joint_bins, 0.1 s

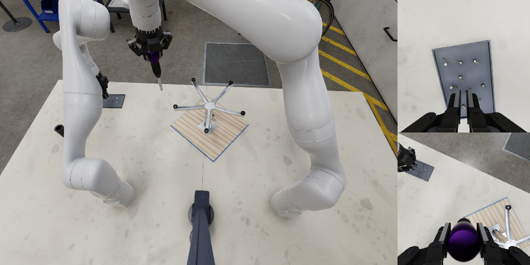R joints 48 39 -29 40 31 89 140, 446 189 1165, 30 15 -94, 43 -90 0, 37. L joints 2 52 44 87 -40 58 -30, 553 537 825, 0 0 -100, 99 -11 0, 8. Camera -93 4 1570, 51 3 -86, 6 -100 0

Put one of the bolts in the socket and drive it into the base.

128 128 128 128 128 128 128 80 130 131 131 128 124 129 110 26
